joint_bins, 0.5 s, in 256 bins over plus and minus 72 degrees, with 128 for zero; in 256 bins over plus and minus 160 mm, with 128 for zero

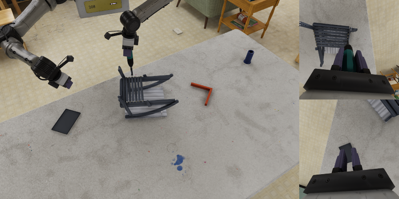R joints 74 46 -74 87 102 -96 85, 537 -258 259, -28 28 -92, 71 70 0, 16. L joints 114 26 -118 112 -70 59 -30, 451 60 315, -5 -16 -99, -97 26 1, 30. Torso joints 378. Base. Camera 1390 -57 1064, -62 15 -77, 26 97 -2

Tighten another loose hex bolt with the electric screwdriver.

128 128 128 128 128 128 128 44 126 128 127 128 126 126 129 1 128 128 128 128
